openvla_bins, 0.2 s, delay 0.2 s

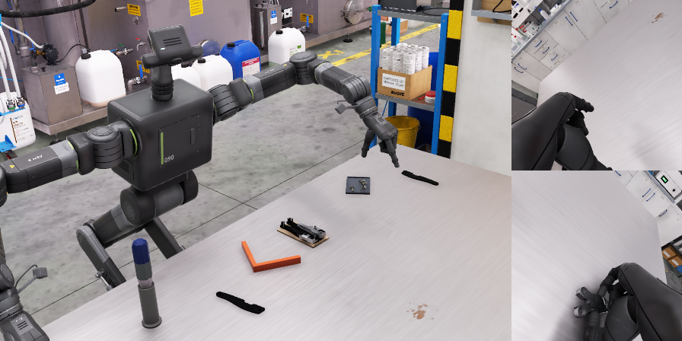R -474 436 1395, 5 90 43, 75 26 -61, 13, tips 17 27 106, 17 65 108, 6 45 63, -10 43 56, -22 42 51. L 376 -35 1903, 5 90 43, -71 -27 65, 72, tips 15 12 123, 15 -105 124, 6 -44 74, -10 -40 66, -21 -39 60. Base. Camera 973, -5 -90 -44

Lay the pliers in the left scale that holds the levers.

131 116 123 131 129 127 0 128 128 128 128 128 128 128 128 128 128 128 128 128 128 128 118 134 118 119 122 138 124 128 124 124 128 134 128 128 128 128 128 128 128 128 128 128 128 128 128
